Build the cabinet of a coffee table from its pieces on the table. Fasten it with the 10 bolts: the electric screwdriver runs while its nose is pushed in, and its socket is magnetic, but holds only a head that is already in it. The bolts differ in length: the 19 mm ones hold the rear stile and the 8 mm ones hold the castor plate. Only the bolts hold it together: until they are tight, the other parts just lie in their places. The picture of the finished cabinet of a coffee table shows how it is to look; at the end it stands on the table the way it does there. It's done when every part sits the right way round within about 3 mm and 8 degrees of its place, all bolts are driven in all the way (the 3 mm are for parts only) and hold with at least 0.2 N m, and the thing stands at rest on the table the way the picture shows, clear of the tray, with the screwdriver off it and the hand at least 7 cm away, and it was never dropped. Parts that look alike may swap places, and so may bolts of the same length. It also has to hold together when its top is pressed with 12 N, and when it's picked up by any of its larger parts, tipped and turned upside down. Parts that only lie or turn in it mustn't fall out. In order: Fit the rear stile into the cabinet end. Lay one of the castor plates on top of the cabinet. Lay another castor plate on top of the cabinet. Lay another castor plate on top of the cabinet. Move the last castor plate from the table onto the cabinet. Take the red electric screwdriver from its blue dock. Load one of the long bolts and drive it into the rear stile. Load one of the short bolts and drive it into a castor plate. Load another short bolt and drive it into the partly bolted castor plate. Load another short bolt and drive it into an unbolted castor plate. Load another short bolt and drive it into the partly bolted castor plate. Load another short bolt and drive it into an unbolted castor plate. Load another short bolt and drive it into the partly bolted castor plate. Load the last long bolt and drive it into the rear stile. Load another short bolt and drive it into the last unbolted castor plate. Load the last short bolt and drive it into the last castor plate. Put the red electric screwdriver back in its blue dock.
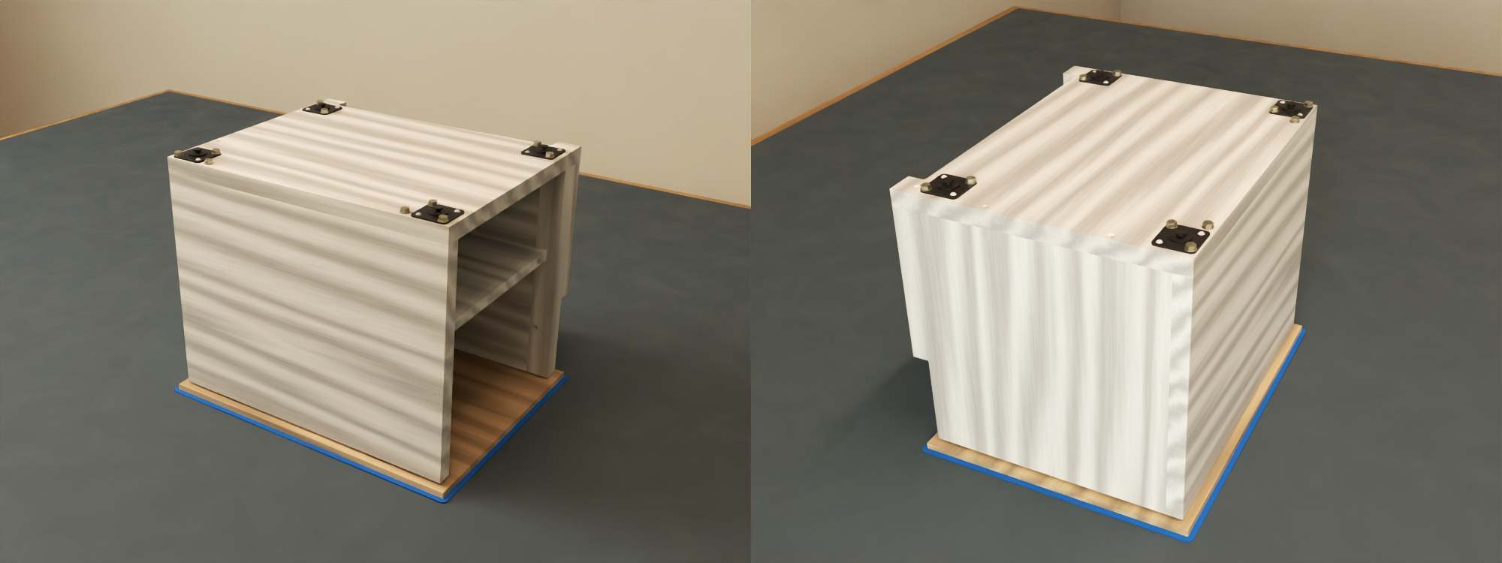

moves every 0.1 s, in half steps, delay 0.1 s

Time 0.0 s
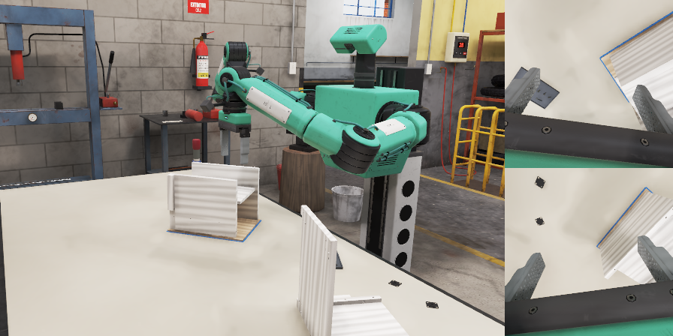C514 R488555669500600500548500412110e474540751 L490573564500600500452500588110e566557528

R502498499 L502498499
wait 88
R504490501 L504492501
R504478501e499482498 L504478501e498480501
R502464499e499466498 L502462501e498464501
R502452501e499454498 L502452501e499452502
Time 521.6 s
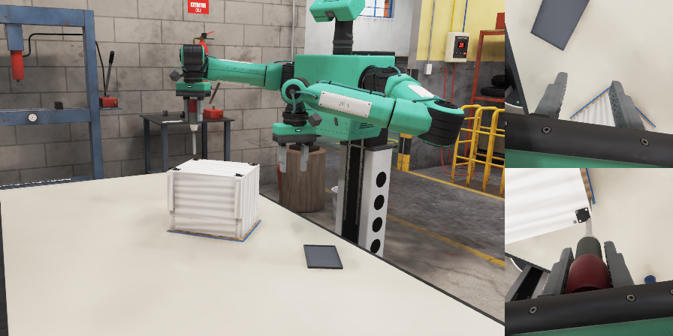C514 R452559643501600500408501539036e444515736 L531579558500600500405500468050e620540538

R501508504
R501504504
hold
hold
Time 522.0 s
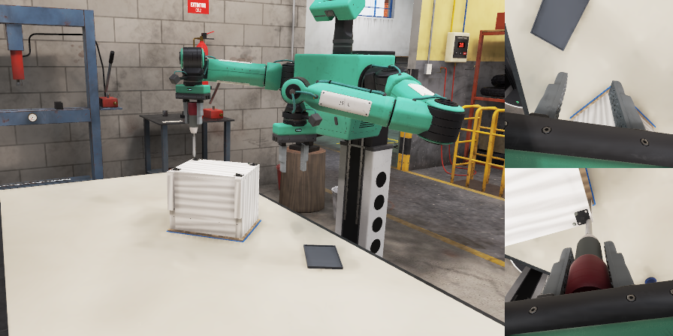C514 R452561644501600500408501539036e444516736 L531579558500600500405500468050e621540538

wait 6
R502498501
R502500501
R501502502
hold
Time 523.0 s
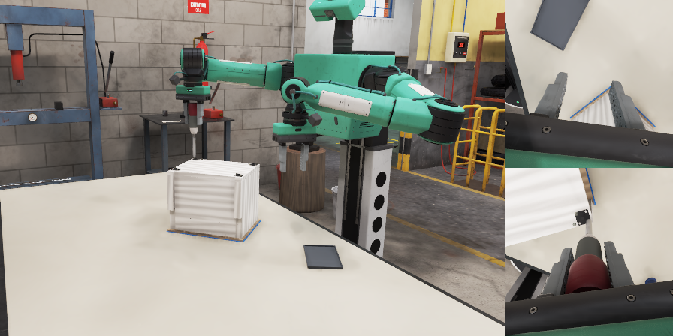C514 R452561644501600500408501539036e444517736 L531579558500600500405500468050e621540538

hold
R503498503
hold
hold
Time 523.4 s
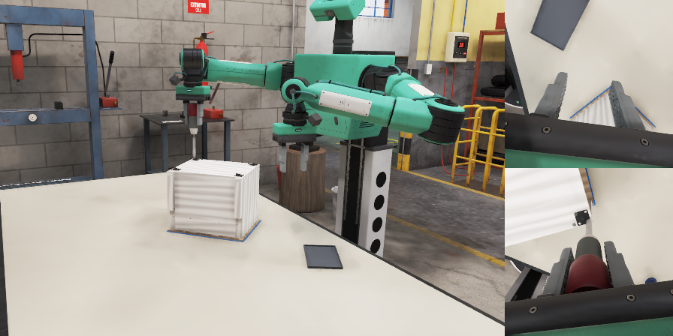C514 R452561644501600500408501539036e444517737 L531579558500600500405500468050e620540537

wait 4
R502502501
R502508501
hold
hold
hold
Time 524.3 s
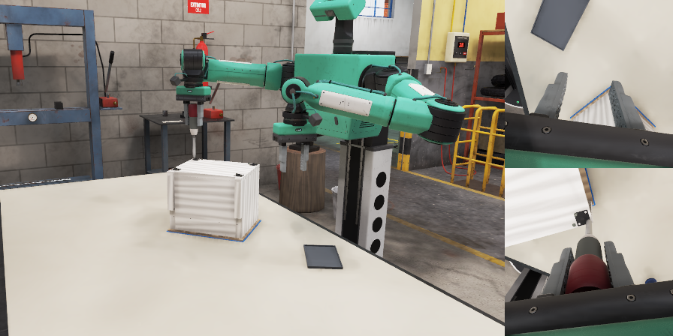C514 R452562644501600500408501539036e444517736 L531579558500600500405500468050e620540538

R501506502
hold
hold
hold
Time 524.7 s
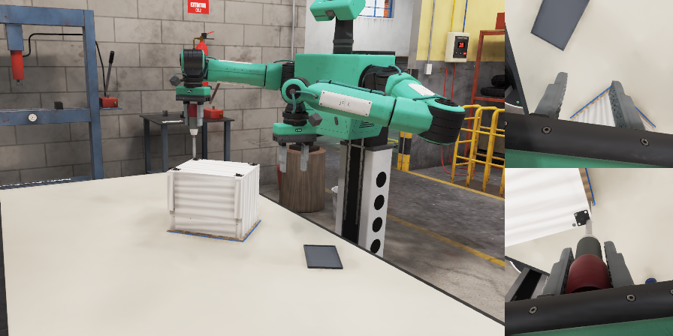C514 R452562644501600500408501539036e444517736 L531579558500600500405500468050e620540538

R502506501
hold
hold
R501506502
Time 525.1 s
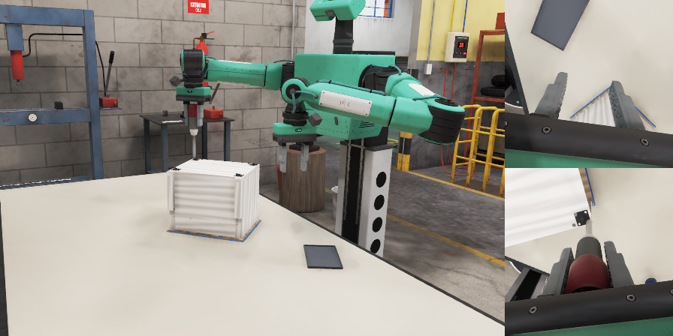C514 R452562644501600500408501539036e444517736 L531579558500600500405500468050e620540538

hold
hold
hold
hold
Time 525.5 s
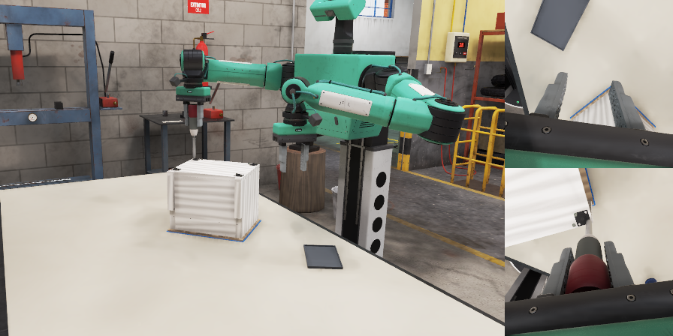C514 R452562644501600500408501538036e444517736 L531579558500600500405500468050e620540538

R503506503
hold
R501506502
R501506502
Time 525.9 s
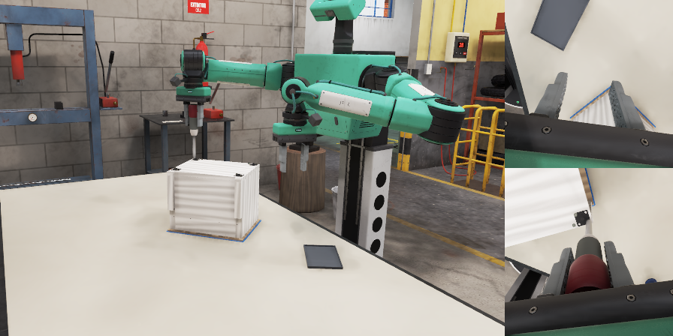C514 R452562644501600500408501539036e444517736 L531579558500600500405500468050e620540538

hold
hold
hold
hold
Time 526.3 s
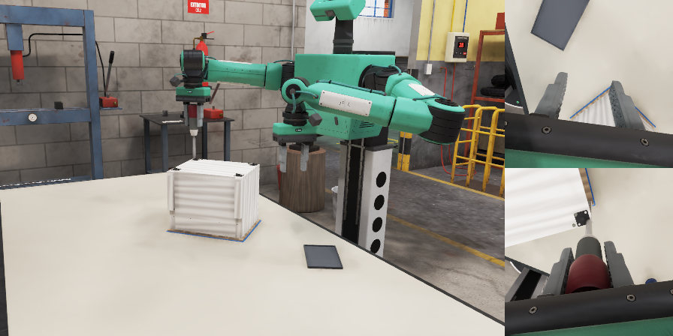C514 R452563644501600500408501539036e444517736 L531579558500600500405500468050e620540538

R502508501
hold
R501506502
hold
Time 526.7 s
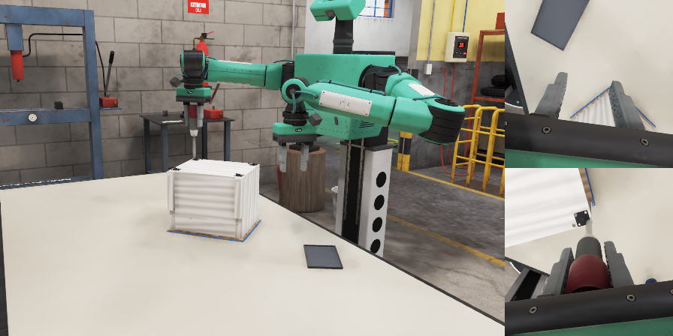C514 R452563644501600500408501539036e444517736 L531579558500600500405500468050e620540538

hold
hold
hold
hold
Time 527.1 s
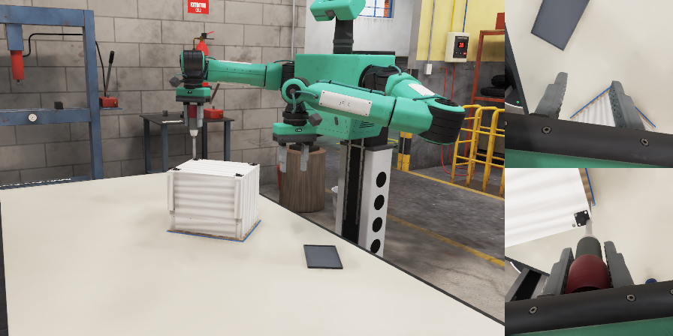C514 R452563644501600500408501538036e444517736 L531579558500600500405500468050e620540538

R502506501
hold
hold
R501506502
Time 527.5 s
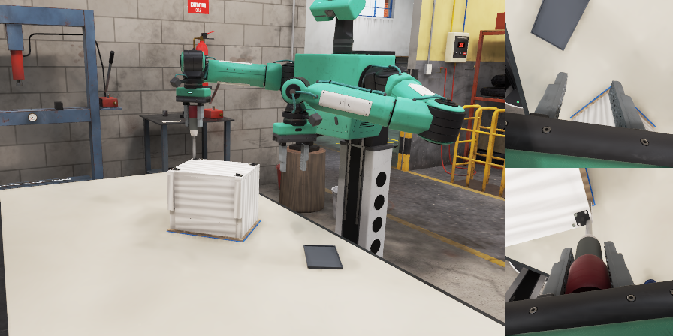C514 R452563644501600500408501538036e444517736 L531579558500600500405500468050e620540538

hold
hold
hold
R501508502
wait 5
Re499604482
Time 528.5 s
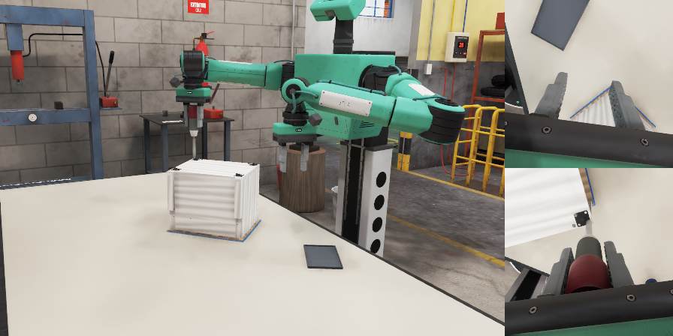C514 R452563644501600500408501538036e444518736 L531579558500600500405500468050e620540538

hold
R501508504
R501498504e501488502
R503490503 Le496500499
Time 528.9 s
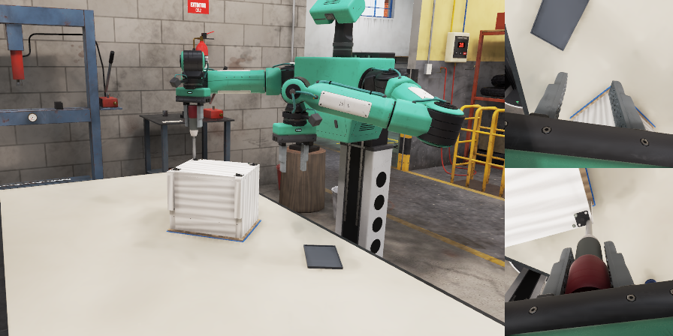C514 R452563644501600500407501538036e444530734 L531579558500600500405500468050e620542537

R503480503500502500500e500474500
R501472510500502500500 Le494510500
R501464523500506500500e501462518 L502494501498500501500
R498480542500510500500e502462539
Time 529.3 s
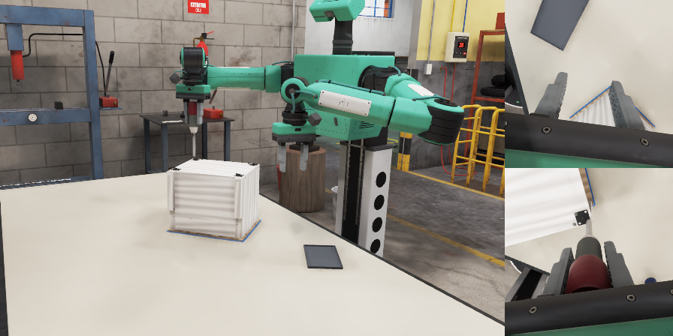C514 R452559645501600500408501539036e444524737 L531580558500600500405500468050e620542537

R494482556500512500500
R494502575500516500500 L501498504
R494516590500520500500
R492516597500522500500
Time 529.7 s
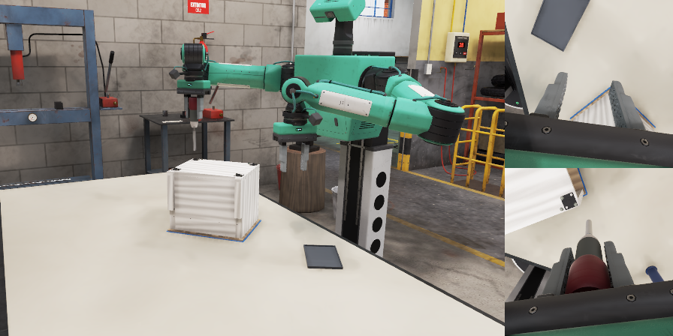C514 R451558655500600500412501547036e445521747 L531579558500600500405500468050e620541537

R490516597500522500500e522508594
R492516599500524500500
R495516600500524500500
R493516600500522500500
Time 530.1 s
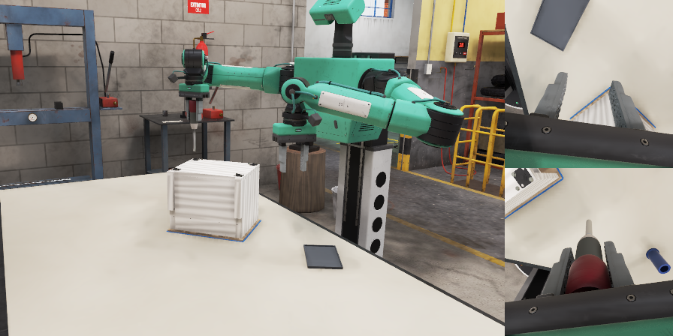C514 R448562679500600499423501563036e451524774 L531579558500600500405500468050e620542537

R491516601502522499500
R493512600502522499500
R495508600500522500500e555500586
R494506598500522500500
